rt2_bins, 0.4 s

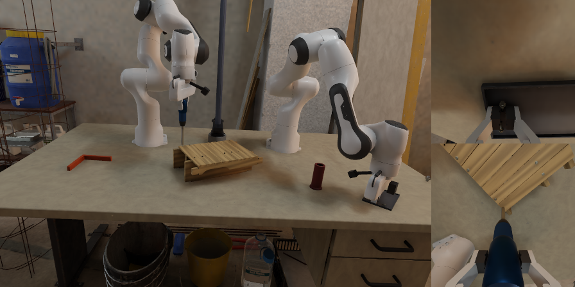R 353 -153 275, 0 1 -100, 97 -25 0, 36. L 588 569 15, 0 0 -100, -71 70 0, 6. Camera 1473 -35 515, -94 2 -33, 0 100 5

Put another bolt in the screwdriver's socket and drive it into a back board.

0 128 128 128 128 128 128 169 128 128 128 128 128 128 255
